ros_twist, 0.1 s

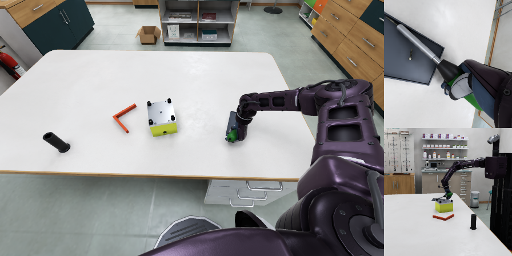R 441 -309 786, 34 52 -78, -76 -33 -55, 0, tips 12 38 99, 17 36 102, 5 27 99, -10 38 102, -24 41 90. Base. Head -18 54. Camera 121 -26 1391, 56 -18 -81, -31 -95 0

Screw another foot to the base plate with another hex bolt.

twist: {linear: {x: 0.042, y: -0.034, z: -0.003}, angular: {x: 0.01, y: -0.04, z: 0.05}}
gripper: {position: 0.000}
thumb: {thumb_x: 0.000, thumb_y: 0.000, thumb_z: 0.000}
index: {index_x: 0.000, index_y: 0.000, index_z: 0.000}
middle: {middle_x: 0.000, middle_y: 0.000, middle_z: 0.000}
ring: {ring_x: 0.000, ring_y: 0.000, ring_z: 0.000}
little: {little_x: -0.010, little_y: 0.013, little_z: 0.008}
cmd_vel: {linear: {x: 0.000, y: 0.000}, angular: {z: 0.00}}
head: {pan: 0.00, tilt: 0.00}
